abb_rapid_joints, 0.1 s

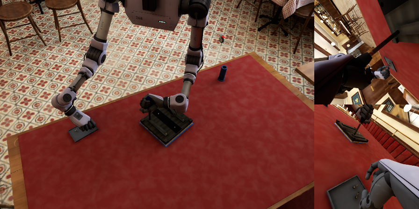R joints 24 12 62 53 -85 -90, 504 -252 38, 2 8 -100, 15 99 8, 15, tips 15 25 109, 23 68 110, 5 44 74, -11 40 66, -27 38 59. L joints -10 2 86 -94 76 -16, 401 28 178, 76 -64 -8, 64 75 14, 0, tips 35 -64 103, 21 -39 66, 5 -38 67, -11 -33 62, -26 -31 59. Torso joints 549. Base. Camera 1147 357 1205, -61 -19 -77, -29 96 0
T_ROB_R: MoveAbsJ [23.5,11.7,62.3,52.9,-85.3,-90.4], vmax, fine, tool0;
T_ROB_R: g_MoveTo 15.4;
T_ROB_R: Set_thumb [15.3,25.2,108.9];
T_ROB_R: Set_index [22.8,67.6,109.8];
T_ROB_R: Set_middle [5.0,43.7,74.1];
T_ROB_R: Set_ring [-11.3,40.3,66.0];
T_ROB_R: Set_little [-27.1,37.6,59.2];
T_ROB_L: MoveAbsJ [-9.8,1.8,85.8,-93.8,75.5,-16.0], vmax, fine, tool0;
T_ROB_L: g_MoveTo 0.0;
T_ROB_L: Set_thumb [34.5,-64.1,103.1];
T_ROB_L: Set_index [21.3,-38.9,66.1];
T_ROB_L: Set_middle [5.0,-37.9,66.7];
T_ROB_L: Set_ring [-10.7,-33.1,62.3];
T_ROB_L: Set_little [-25.7,-31.0,59.0];
Set_torso [548.7];
Set_base [0.0,0.0,0.0];

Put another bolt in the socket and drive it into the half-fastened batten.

T_ROB_R: MoveAbsJ [23.4,11.7,62.6,52.9,-85.3,-90.3], vmax, fine, tool0;
T_ROB_R: g_MoveTo 15.3;
T_ROB_R: Set_thumb [15.2,24.8,108.9];
T_ROB_R: Set_index [22.6,67.6,109.8];
T_ROB_R: Set_middle [5.0,43.7,74.2];
T_ROB_R: Set_ring [-11.5,40.3,66.1];
T_ROB_R: Set_little [-27.1,37.6,59.3];
T_ROB_L: MoveAbsJ [-10.0,1.8,85.1,-93.4,75.6,-17.4], vmax, fine, tool0;
T_ROB_L: Set_thumb [34.7,-65.3,101.9];
T_ROB_L: Set_index [20.3,-44.5,58.6];
T_ROB_L: Set_middle [7.0,-46.0,55.9];
T_ROB_L: Set_ring [-9.8,-42.1,55.3];
T_ROB_L: Set_little [-25.7,-41.1,48.2];
